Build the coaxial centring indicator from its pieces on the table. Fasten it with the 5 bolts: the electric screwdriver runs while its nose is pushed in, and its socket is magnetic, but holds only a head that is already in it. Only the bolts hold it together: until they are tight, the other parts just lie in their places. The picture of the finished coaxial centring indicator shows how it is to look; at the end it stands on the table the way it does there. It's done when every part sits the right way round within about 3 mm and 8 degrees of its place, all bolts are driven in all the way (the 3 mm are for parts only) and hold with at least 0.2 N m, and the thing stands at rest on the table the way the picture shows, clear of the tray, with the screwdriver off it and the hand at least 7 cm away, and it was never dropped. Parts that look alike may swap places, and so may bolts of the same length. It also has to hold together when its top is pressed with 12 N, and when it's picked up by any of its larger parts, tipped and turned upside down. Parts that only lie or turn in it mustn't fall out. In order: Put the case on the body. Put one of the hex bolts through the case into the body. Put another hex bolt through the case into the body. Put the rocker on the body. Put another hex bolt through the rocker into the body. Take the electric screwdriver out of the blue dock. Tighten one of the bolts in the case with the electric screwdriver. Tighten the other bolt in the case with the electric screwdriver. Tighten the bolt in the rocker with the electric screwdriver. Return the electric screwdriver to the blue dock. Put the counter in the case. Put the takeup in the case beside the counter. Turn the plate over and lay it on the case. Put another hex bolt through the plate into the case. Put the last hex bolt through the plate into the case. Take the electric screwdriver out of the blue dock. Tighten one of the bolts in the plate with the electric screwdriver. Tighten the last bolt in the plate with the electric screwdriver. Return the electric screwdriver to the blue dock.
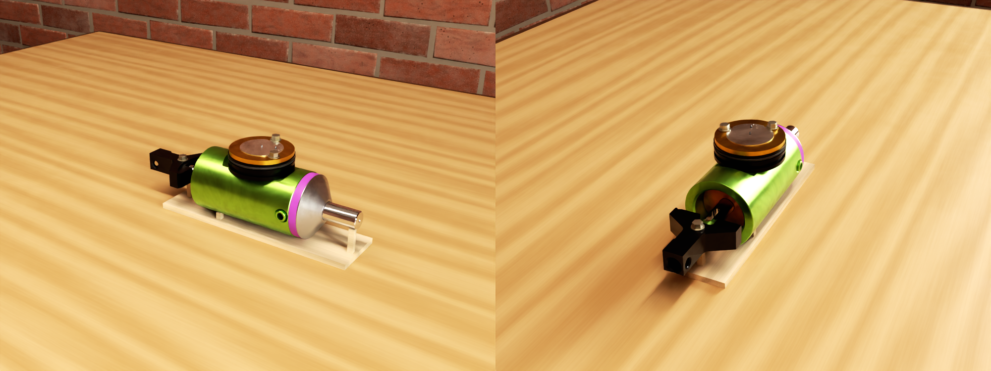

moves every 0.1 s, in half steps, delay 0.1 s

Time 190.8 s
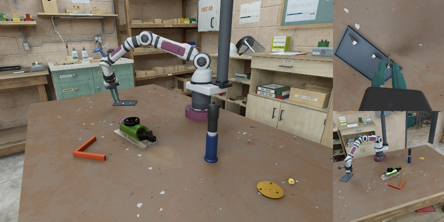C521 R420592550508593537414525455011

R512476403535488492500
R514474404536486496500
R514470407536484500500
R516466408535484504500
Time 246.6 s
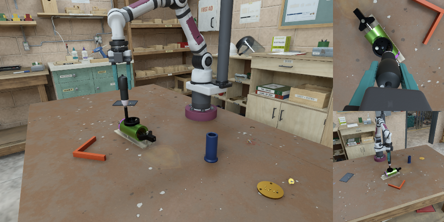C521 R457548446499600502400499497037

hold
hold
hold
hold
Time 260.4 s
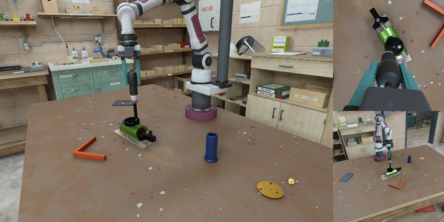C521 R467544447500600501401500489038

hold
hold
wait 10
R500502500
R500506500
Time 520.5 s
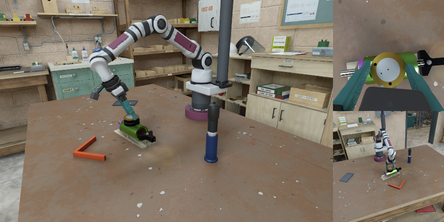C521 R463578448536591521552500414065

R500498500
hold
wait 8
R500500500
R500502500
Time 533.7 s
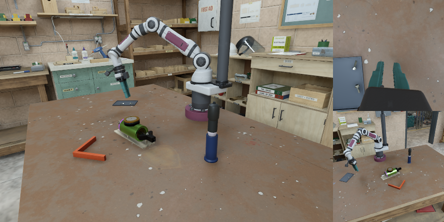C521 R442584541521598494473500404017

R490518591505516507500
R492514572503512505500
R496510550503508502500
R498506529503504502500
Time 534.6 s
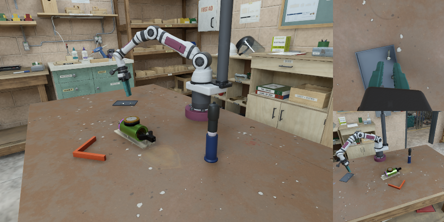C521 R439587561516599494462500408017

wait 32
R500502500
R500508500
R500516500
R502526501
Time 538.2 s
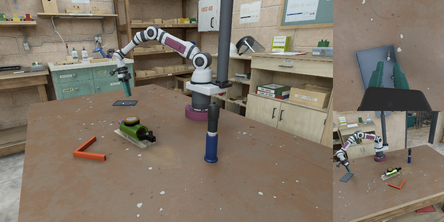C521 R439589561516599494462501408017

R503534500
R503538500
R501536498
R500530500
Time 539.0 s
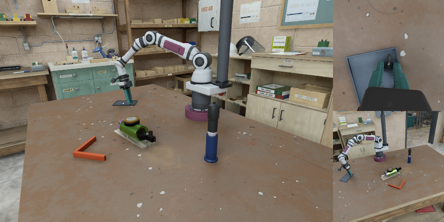C521 R440601561516599494462501408017

hold
hold
R500502500500500500483
hold
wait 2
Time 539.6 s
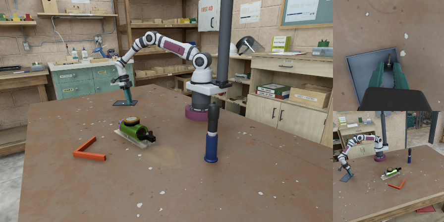C521 R440601561516599494462500408016

hold
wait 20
R501498498
R501492498
R501482493499498502500
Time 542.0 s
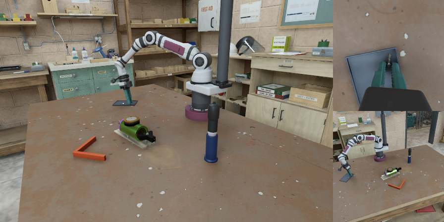C521 R440600561516599494462500408011

R500476484499494504500
R499478472499490507500
R501482460499486512500
R502486446498482516500
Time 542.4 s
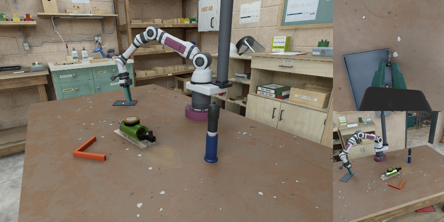C521 R440596556511599495467499406011

R502488438496478518500
R505490432497474520500
R504488427494472523500
R506488421492470524500
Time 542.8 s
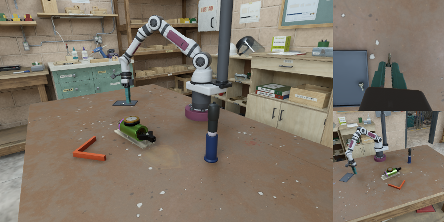C521 R441594542497600494485494401011

R508488418492468524500
R509486421492470524500
R508484428492470524500
R508486435492472524500
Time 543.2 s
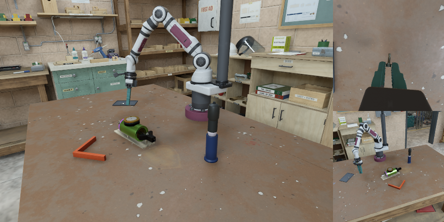C521 R443591525482597487509488401011

R508488441491474521500
R510490445490474520500
R510488445490474520500
R512486443490474520500
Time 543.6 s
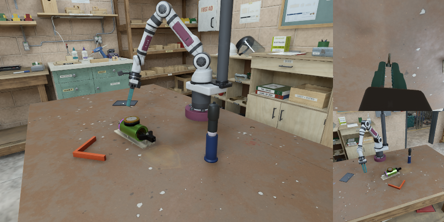C521 R446588513470592476530486406011

R511486440490472520500
R510482432486468522500
R511480425483464525500
R513478416479460527500
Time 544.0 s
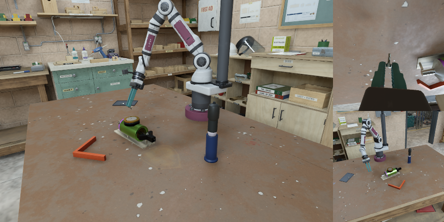C521 R449585499464585462552485416011

R515478410475456532500
R517476407473452535500
R518470402471452533500
R523468399468450531500
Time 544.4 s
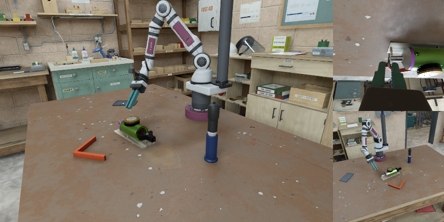C521 R453580480463568437579488440011

R526470399465450531500
R526472409466454527500
R523474422470460522500
R518480441475470516500
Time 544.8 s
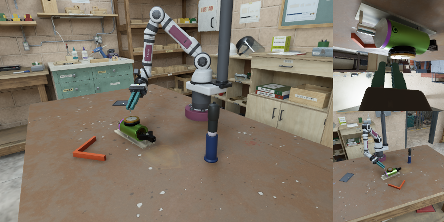C521 R459574460477545414596496473011

R512488461483480509500
R506494482491490505500
R502496494
hold
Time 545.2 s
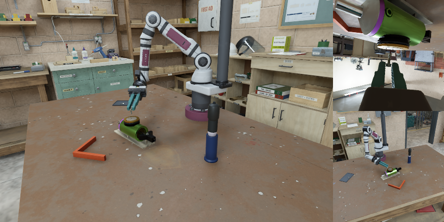C521 R461572453486535407599500485011

hold
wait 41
R500502500
R497506500
R496508502500500503500
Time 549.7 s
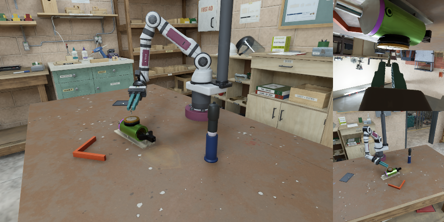C521 R461572452486534407599500485011

R496510502
R499510502500500503500
R500508500
R500506500
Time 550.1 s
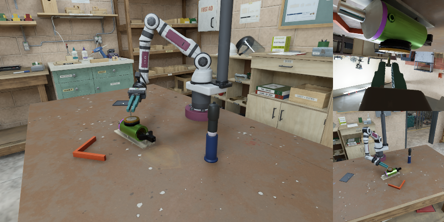C521 R460574453485534407599502485011

hold
hold
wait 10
R500502500
R500506500
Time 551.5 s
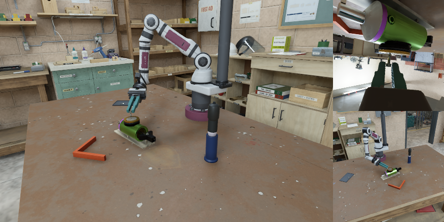C521 R460574453485534407599502485011

R500506500
R500506500
hold
hold
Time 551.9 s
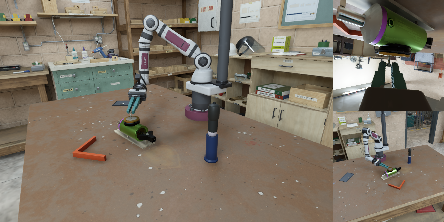C521 R460576453485534407599502485011

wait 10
R500502500
R500504500
R500508500
R500510500
R500508500
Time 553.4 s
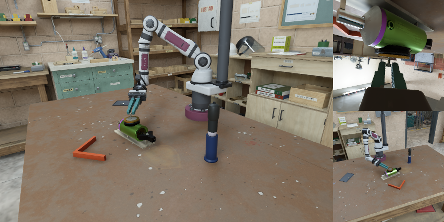C521 R460577453485534407599502485011

hold
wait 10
R500500500500500500514
R500500500500500500507
hold
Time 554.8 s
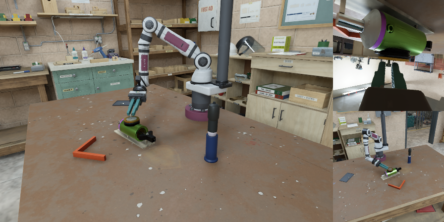C521 R460578453485534407599502485011

hold
hold
hold
R500498503
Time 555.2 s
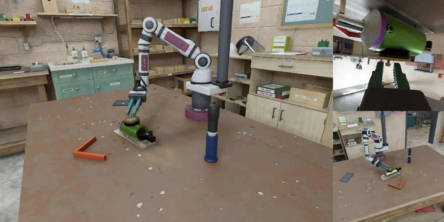C521 R460578453485534407599502485018

R502492507
R503482512
R504468521
R506462525
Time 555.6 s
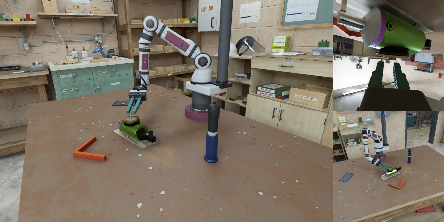C521 R461576454485534407599502485018

R506468522
R502476514
R499488507
hold
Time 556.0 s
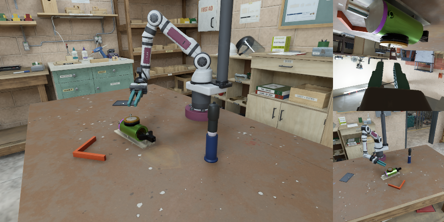C521 R461569459485534407599502485018

hold
hold
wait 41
R499500502500500500503
R495502509502496504500
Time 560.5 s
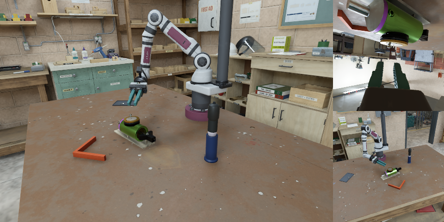C521 R461569459485534407599502485018

R491504521506488512500
R482508542509480525500
R476514563514472534500
R473518583522464543500
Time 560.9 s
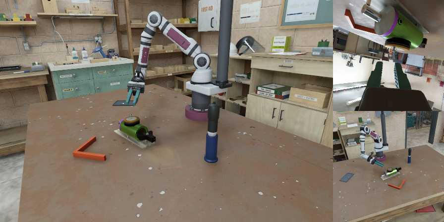C521 R458570466491537407599515497021

R472522597527458547500
R467524604531458545500
R464528604534458544500
R464526604536460541500
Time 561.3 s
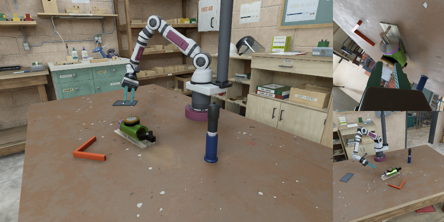C521 R452575487503553415584544531021

R464524604536460538500
R465522607537462534500
R466520608537464531500
R469520608538466530500
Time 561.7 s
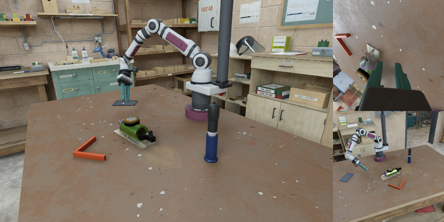C521 R444580510509574433556552565021

R472520607537468527500
R472520607536468523500
R471518609537470521500
R472516610536472518500
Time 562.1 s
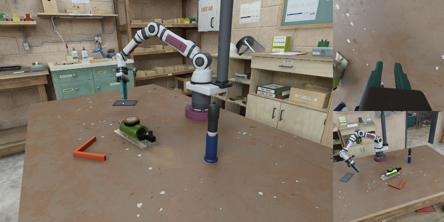C521 R437584533507589456529541587021

R473516609535472517500
R476514598532476515500
R482508585527480511500
R488506561519486508500
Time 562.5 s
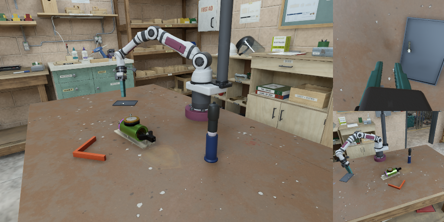C521 R432587555502598478507522597021

R490504538513490505500
R494502518
hold
hold
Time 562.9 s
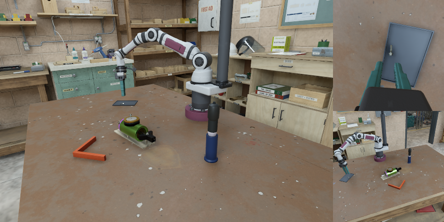C521 R430587562500599485501515599021

hold
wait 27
R499504502
R497510500500498500500
R497520498500496500500
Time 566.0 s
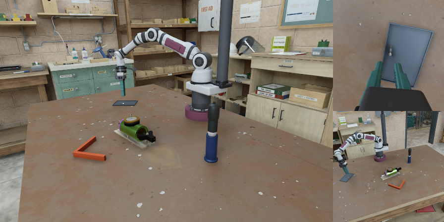C521 R430588562500599486501514599021

R497530498502494501500
R498538499502494501500
R498540499500494500500
R498534499500494500500
